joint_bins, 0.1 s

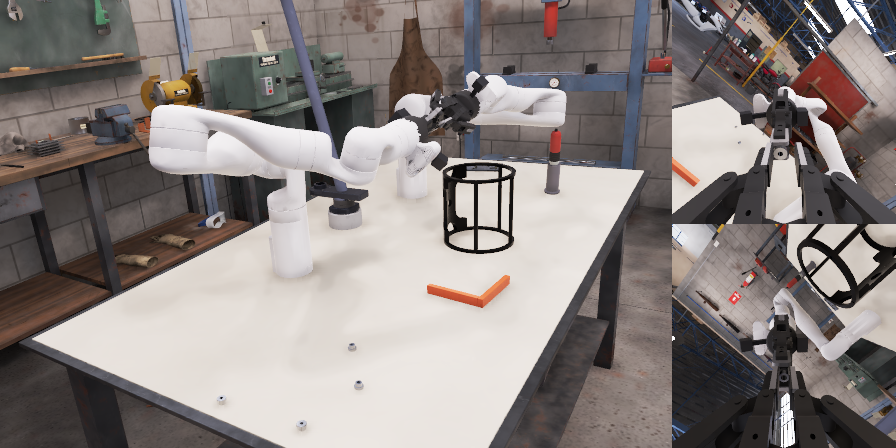R joints -72 73 -84 123 -27 44 156, 374 -177 347, 0 100 0, -70 0 -71, 10. L joints -18 93 -106 124 -47 -23 90, 372 -127 353, 1 -100 -1, -73 -1 68, 24. Camera 917 -1345 588, -54 77 -34, 83 55 -8

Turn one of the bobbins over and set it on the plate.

128 128 128 128 128 128 128 0 127 123 128 128 127 128 129 24
